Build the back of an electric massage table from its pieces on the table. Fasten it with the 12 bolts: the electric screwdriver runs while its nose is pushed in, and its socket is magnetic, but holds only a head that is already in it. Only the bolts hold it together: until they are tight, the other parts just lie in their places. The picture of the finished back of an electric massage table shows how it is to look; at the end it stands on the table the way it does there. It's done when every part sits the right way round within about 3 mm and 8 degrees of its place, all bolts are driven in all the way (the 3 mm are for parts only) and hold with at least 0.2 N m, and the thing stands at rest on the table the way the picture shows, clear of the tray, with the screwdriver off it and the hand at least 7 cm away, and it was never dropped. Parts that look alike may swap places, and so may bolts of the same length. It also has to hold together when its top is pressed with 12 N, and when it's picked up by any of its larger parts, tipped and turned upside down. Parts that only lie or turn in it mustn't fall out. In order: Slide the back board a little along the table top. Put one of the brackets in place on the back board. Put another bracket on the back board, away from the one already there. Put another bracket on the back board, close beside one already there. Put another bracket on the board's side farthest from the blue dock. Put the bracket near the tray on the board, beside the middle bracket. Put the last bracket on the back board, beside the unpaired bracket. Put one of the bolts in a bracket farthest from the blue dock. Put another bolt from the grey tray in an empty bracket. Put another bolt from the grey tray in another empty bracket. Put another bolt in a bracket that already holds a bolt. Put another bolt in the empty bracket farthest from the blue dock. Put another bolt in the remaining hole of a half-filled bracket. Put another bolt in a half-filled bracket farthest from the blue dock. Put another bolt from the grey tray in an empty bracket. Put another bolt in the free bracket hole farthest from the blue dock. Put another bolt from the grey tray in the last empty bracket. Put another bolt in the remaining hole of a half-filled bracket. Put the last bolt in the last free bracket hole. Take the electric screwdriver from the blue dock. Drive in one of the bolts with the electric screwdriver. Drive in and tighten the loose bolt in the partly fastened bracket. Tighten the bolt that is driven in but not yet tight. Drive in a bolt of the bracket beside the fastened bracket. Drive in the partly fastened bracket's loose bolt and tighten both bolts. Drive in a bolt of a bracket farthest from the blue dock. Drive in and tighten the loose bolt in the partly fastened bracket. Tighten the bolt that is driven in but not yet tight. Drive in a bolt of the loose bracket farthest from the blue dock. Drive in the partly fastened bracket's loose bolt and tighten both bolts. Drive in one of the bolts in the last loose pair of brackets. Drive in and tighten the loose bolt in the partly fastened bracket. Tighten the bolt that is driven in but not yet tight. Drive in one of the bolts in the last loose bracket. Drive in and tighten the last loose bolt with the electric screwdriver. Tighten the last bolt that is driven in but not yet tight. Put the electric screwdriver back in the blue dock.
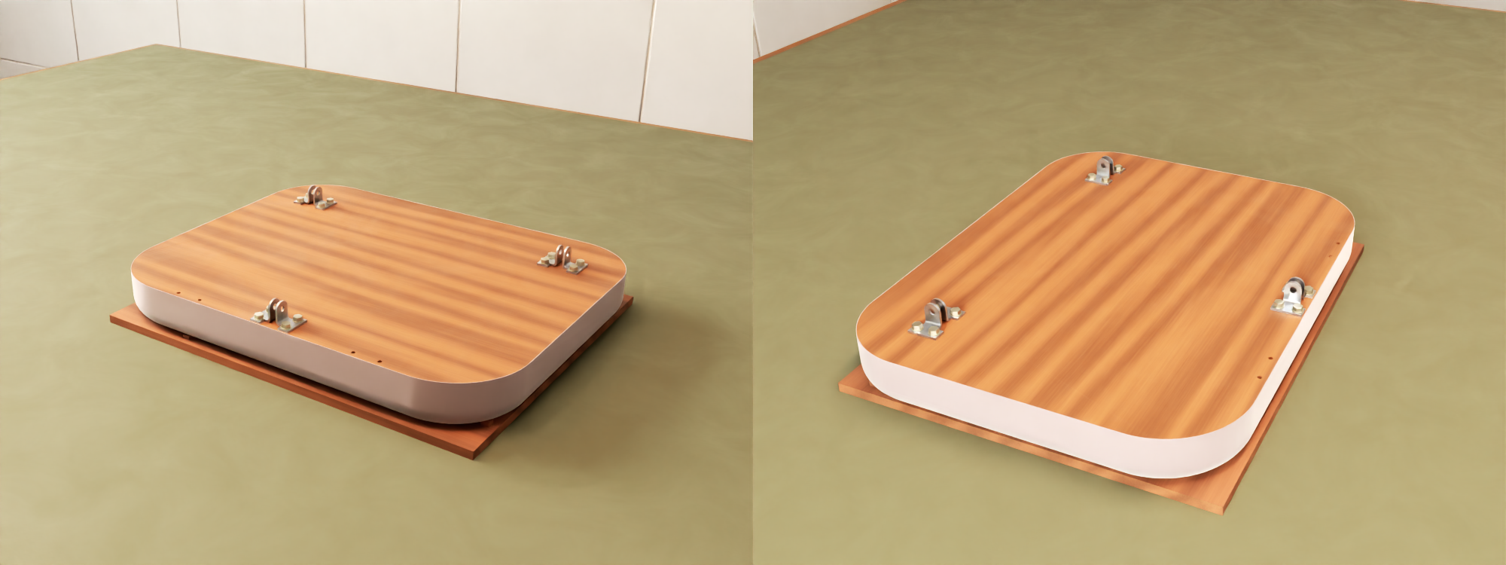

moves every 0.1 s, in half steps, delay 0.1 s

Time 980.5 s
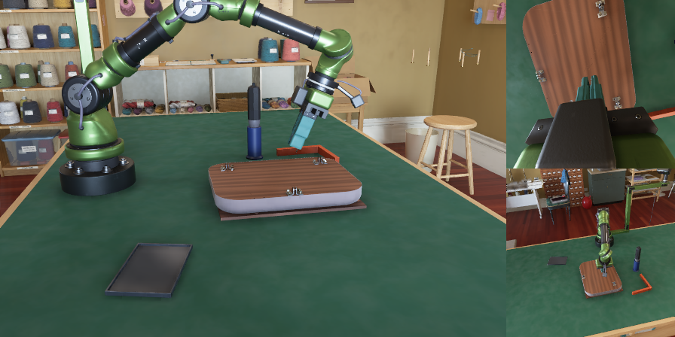C518 R524567499468594492476500597005e467489505

R533510532514440470500
R530514530517442472500
R527514524517448478500
R525514520517454481500
